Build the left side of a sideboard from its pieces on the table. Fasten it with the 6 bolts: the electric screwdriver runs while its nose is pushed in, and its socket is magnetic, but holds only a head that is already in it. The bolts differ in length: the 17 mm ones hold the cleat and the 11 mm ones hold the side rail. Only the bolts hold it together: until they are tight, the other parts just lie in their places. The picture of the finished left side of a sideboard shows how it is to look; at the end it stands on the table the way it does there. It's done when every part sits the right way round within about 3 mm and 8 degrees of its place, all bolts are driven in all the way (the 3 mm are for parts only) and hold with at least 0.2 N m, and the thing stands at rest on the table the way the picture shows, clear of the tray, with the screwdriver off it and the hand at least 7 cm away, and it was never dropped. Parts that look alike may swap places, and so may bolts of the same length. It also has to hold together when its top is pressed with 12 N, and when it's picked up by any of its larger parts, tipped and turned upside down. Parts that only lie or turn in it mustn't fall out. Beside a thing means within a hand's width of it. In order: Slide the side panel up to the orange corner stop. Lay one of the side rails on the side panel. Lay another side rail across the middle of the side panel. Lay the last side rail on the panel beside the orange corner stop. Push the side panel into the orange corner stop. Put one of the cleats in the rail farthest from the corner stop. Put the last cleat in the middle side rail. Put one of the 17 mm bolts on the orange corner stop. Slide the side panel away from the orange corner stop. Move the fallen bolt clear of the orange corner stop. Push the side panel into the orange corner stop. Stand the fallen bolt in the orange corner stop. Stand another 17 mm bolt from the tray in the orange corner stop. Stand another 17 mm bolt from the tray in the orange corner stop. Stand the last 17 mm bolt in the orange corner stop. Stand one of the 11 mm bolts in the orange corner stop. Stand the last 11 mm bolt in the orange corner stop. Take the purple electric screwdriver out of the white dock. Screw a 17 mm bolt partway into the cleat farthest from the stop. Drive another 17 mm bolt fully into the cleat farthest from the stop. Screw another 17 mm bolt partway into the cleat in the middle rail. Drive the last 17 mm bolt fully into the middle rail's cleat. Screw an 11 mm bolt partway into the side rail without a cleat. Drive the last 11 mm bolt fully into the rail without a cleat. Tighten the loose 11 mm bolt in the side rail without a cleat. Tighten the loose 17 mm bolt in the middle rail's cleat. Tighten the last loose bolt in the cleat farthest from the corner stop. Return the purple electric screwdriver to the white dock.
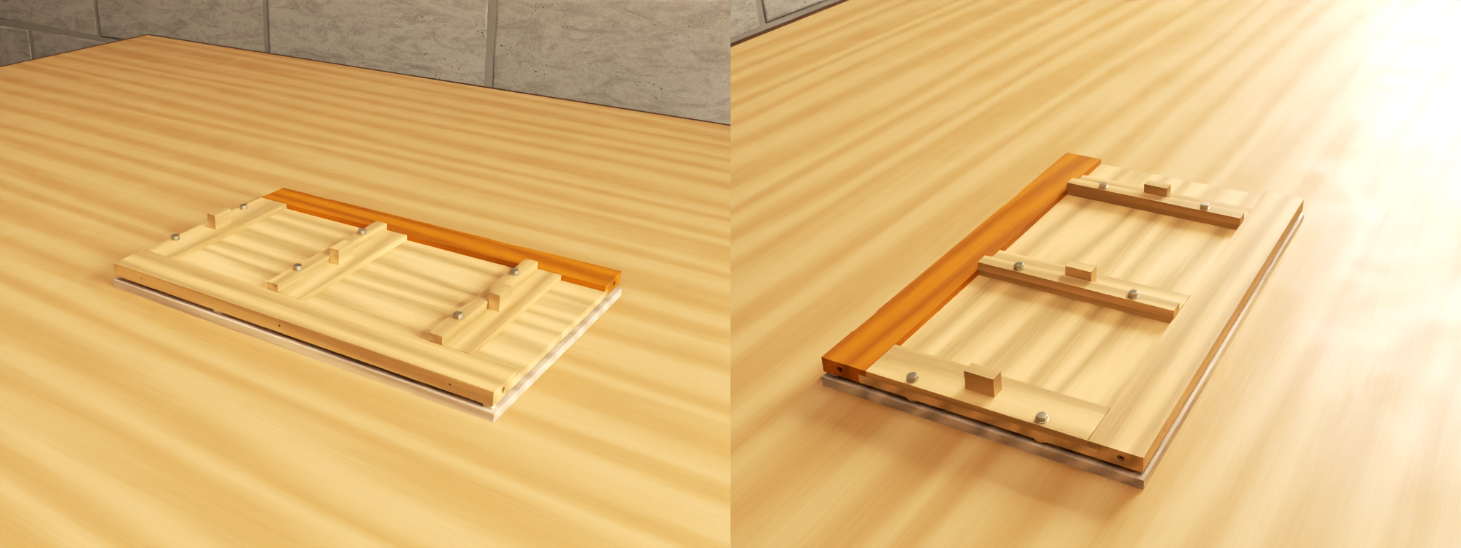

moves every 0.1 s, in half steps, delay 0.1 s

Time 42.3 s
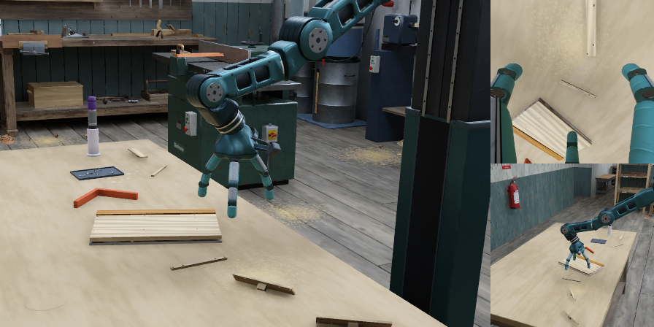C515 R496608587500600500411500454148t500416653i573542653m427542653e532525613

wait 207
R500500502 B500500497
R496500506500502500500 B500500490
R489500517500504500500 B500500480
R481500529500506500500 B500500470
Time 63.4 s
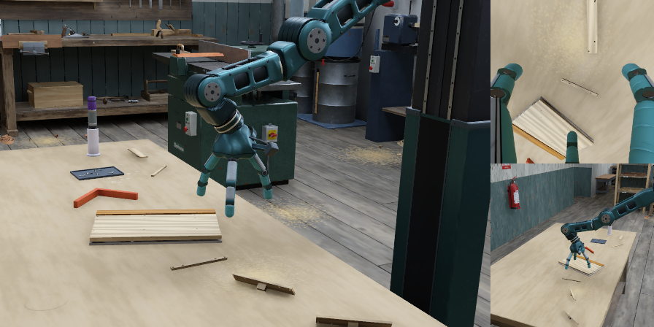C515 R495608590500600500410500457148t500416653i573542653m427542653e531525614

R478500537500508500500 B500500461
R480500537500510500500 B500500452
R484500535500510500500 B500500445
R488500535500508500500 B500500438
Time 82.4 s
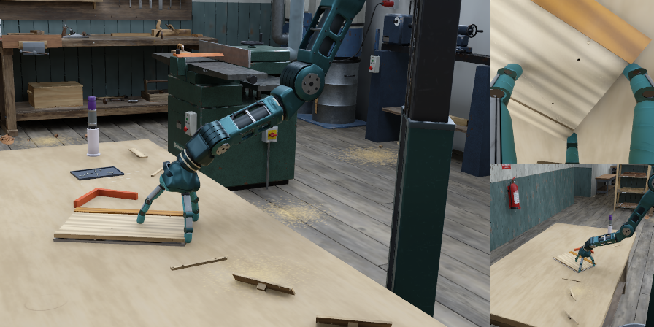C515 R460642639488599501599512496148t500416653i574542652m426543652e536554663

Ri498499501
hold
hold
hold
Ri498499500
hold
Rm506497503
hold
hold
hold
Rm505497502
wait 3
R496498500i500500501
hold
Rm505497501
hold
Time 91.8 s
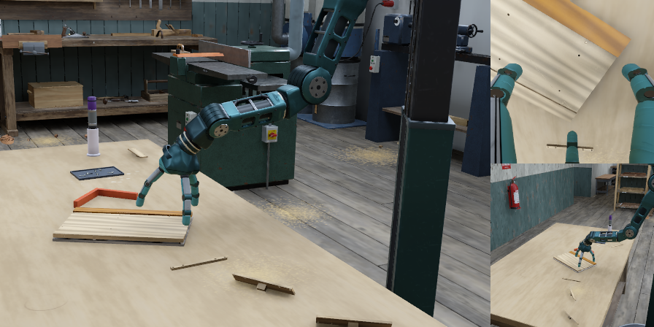C515 R458630639487599500599513492148t500416653i573542652m428542653e541556665

R440426505498518496500
R438418503498520496500
R440414505498520496500
R442412507498520496500
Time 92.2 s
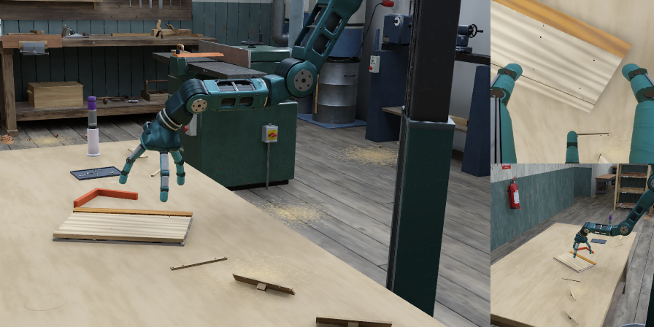C515 R447615640490599500597510480148t500416653i573542652m428542653e530551662

R444410509496520494500
R446408509496520494500
R448406511496520494500
R455406512494520494500
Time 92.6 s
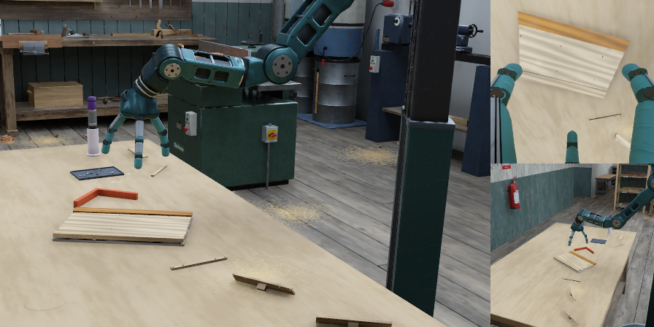C515 R435596642493600499594506466148t500416652i573542652m428542653e517543659

R459404514494520494500
R465406516494518494500
R473414513494516494500
R481436513496512494500
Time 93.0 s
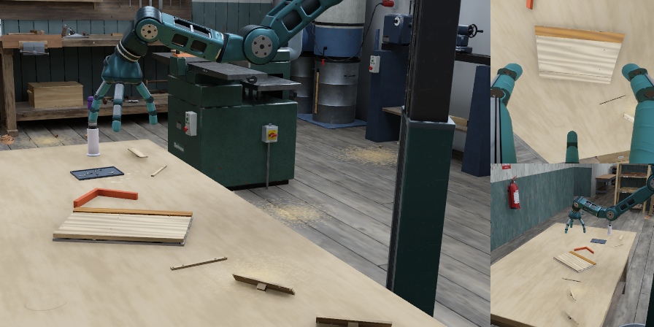C515 R426576644497600495588500453148t500416652i573542652m428542653e506531658

R486456509496508496500
R492476504498504498500
R498490502
hold
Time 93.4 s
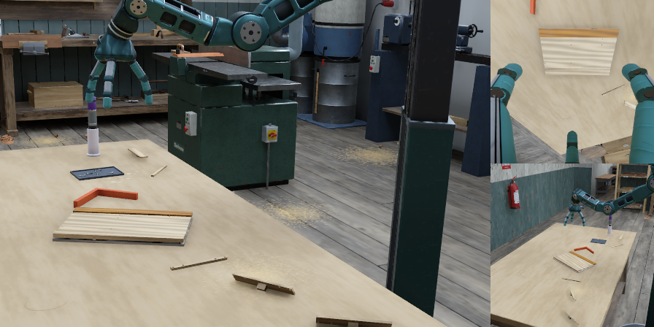C515 R423566646499600492585496447148t500416652i573542652m428542653e500524659

R500500500
hold
hold
R500502500
R500510500
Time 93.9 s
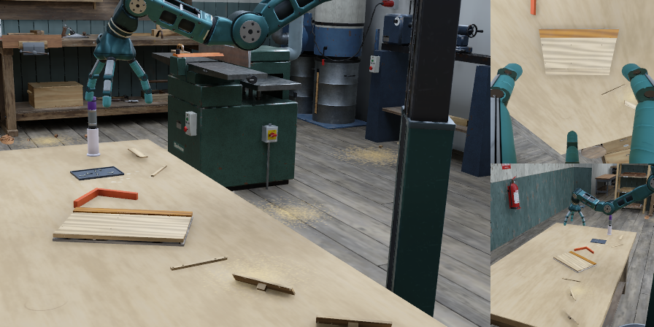C515 R423566646499600492585496447148t500416652i573542652m428542653e500524659

R500520500e500520500
R500530500e498536500
R500540500e498546500
R500546500e500548500
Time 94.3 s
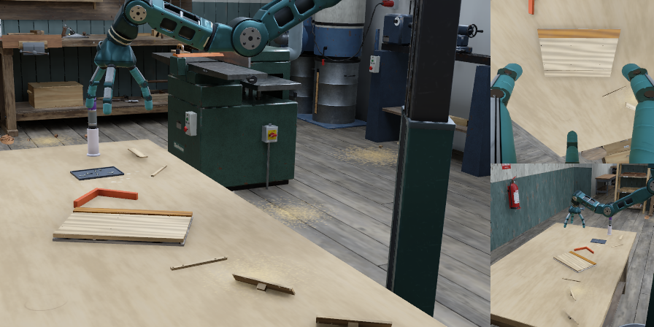C515 R423571646499600492585496447148t500416652i573542652m428542653e500528659

R500556500e500556500
R500564500e500564500
R500568500e498572500
R500572500e496582498
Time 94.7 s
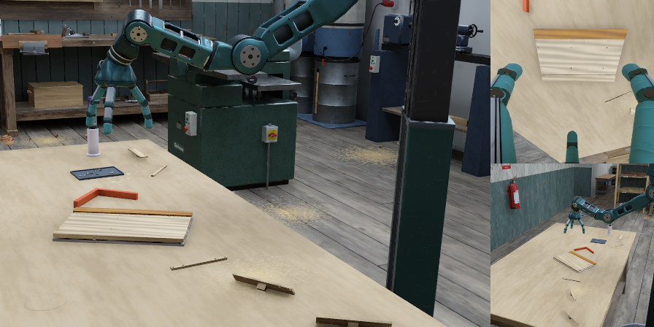C515 R423583646499600492585496447148t500416652i573542652m428542653e501539659

R500576500e494590498
R500576500e490598498
R498574500e488606497
R498572500e484610495
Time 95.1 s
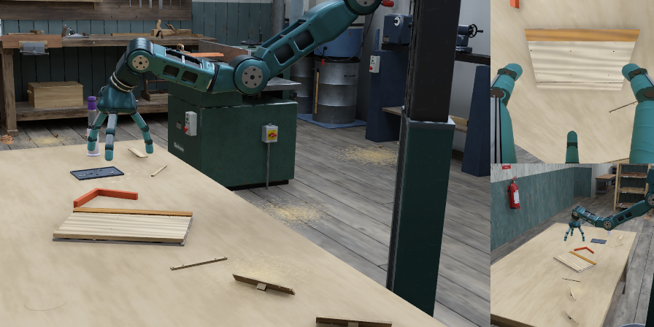C515 R424599646498600492585497447148t500416652i573542652m428542653e502551659

R496568500e482614495
R496562500e478614493
R496554498e478612493
R498546498e476608493
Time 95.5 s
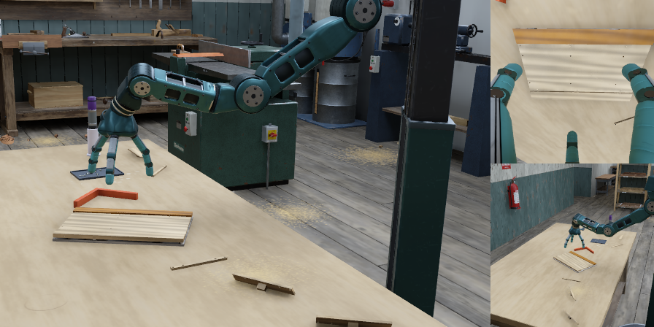C515 R424613646497600491585498447148t500416652i573542652m428542653e503562660

R498538498e476602493
R496528498e476590493
R496516498e476576493
Re478558493
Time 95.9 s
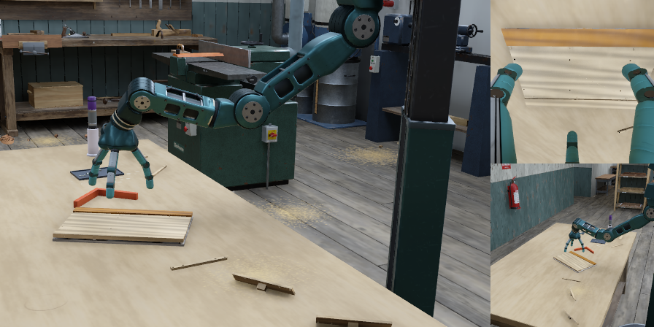C515 R424621646498600491585498447148t500416652i573542652m428542653e503572660

Re480542495
R498498500e486530497
hold
hold
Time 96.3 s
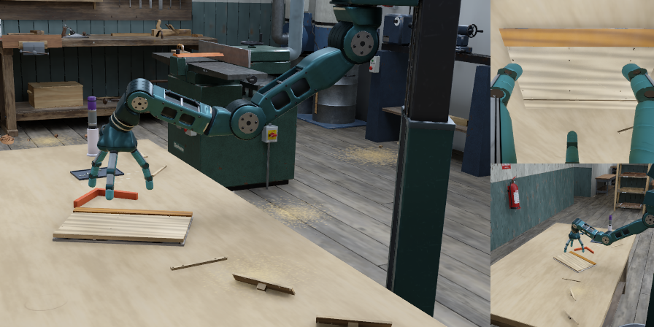C515 R423621646499600492585497447148t500416652i573542652m428542653e501579659

hold
hold
hold
hold
hold
